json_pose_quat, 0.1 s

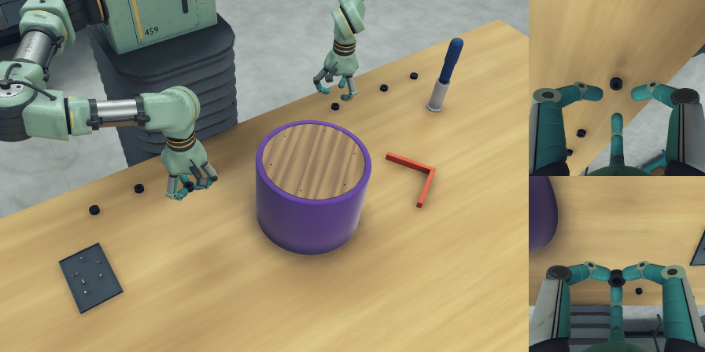R 455 -129 127, -1 -1 -100, -50 -87 1, 19, tips 0 -18 131, 15 8 132, -16 8 132. L 291 414 55, 0 0 -100, -50 -87 0, 44, tips 0 30 132, 26 -15 133, -26 -15 132. Base. Camera 1130 -340 973, -56 34 -76, 51 86 0
{"right": {"position": [0.455, -0.129, 0.127], "rotation": [0.003, 0.966, -0.260, -0.002], "gripper": 0.019, "thumb": [0.000, -0.018, 0.131], "index": [0.015, 0.008, 0.132], "middle": [-0.016, 0.008, 0.132]}, "left": {"position": [0.291, 0.414, 0.055], "rotation": [0.002, 0.966, -0.258, 0.001], "gripper": 0.044, "thumb": [0.000, 0.030, 0.132], "index": [0.026, -0.015, 0.133], "middle": [-0.026, -0.015, 0.132]}, "base": [0.000, 0.000, 0.000]}

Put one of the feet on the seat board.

{"right": {"position": [0.472, -0.096, 0.170], "rotation": [0.004, 0.966, -0.260, -0.002], "gripper": 0.005, "thumb": [0.000, -0.015, 0.130], "index": [0.010, 0.006, 0.128], "middle": [-0.010, 0.006, 0.129]}, "left": {"thumb": [0.000, 0.030, 0.133], "middle": [-0.026, -0.015, 0.133]}}
